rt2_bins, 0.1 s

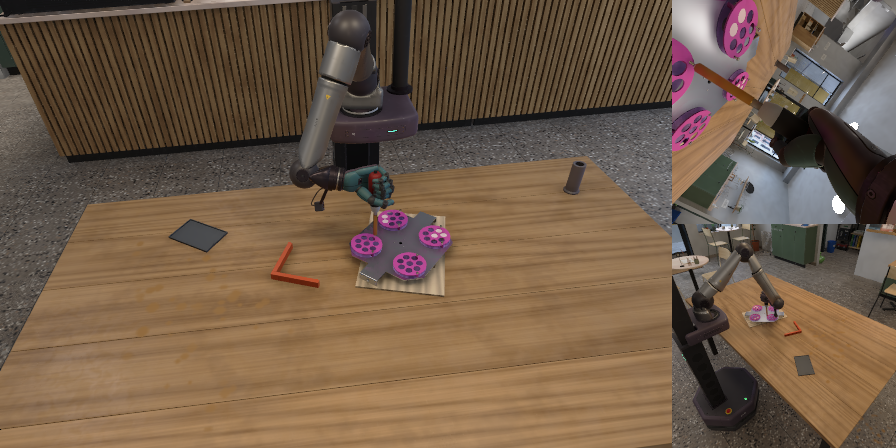R 527 19 189, 75 64 -16, -65 76 -5, 0, tips 35 61 104, 19 35 72, 5 33 71, -9 30 66, -22 30 62. Base. Camera 1455 -187 877, -78 5 -62, 10 99 -4

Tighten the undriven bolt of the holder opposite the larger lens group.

0 128 128 128 128 128 128 255 128 128 128 129 129 128 128 128 128 128 128 128 128 128 128 128 128 128
